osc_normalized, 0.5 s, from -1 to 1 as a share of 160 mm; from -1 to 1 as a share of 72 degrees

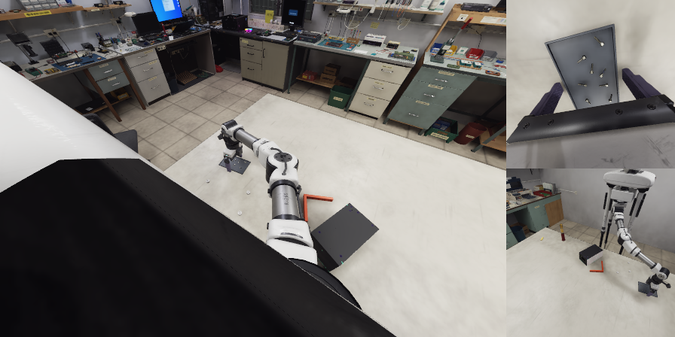R 692 487 14, 0 0 -100, 99 15 0, 110. Base. Head 35 50. Camera 233 44 710, 53 37 -77, 57 -82 0

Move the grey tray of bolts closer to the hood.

[-0.001, 0.000, 0.006, 0.000, 0.000, 0.000, -0.56, 0.000, 0.000, 0.000, 0.000, 0.000]
